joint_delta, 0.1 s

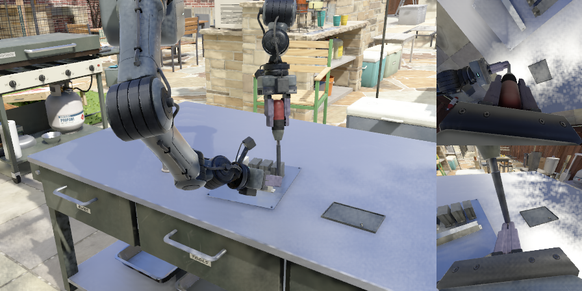R joints 6 58 -83 107 39 -2 -156, 339 -171 107, 76 52 -38, 62 -76 21, 2. L joints 88 1 -104 102 -63 -8 114, 347 -122 260, 1 -25 -97, 97 25 -5, 34. Torso joints 541. Base. Camera 212 -1180 601, -2 93 -36, 100 1 -3

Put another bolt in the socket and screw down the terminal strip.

R500500500500500500500514 L500501500501502498499476 B500500500
